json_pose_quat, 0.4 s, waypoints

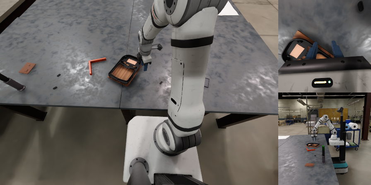R 505 140 76, 0 1 -100, -94 -34 0, 41. Base. Camera -12 153 658, 48 2 -88, 4 -100 0
{"arm": {"position": [0.505, 0.140, 0.076], "rotation": [0.003, -0.820, 0.573, 0.001], "gripper": 0.041}, "base": [0.000, 0.000, 0.000]}

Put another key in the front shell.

{"arm": {"position": [0.465, 0.077, 0.070], "rotation": [0.000, -0.584, 0.812, 0.002]}}
